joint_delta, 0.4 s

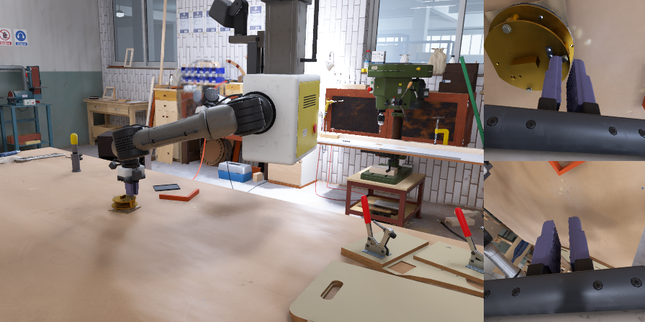R joints 52 60 -39 100 108 -93 54, 489 -324 265, -7 59 -80, -34 -77 -54, 14. L joints 75 16 -94 70 79 -77 -141, 596 60 64, 0 0 -100, -30 -95 0, 10. Torso joints 318. Base. Camera -440 1363 557, 39 -90 -22, -92 -40 1

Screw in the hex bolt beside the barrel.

R501500500500500500501500 L501501502501500498502499 B500500500
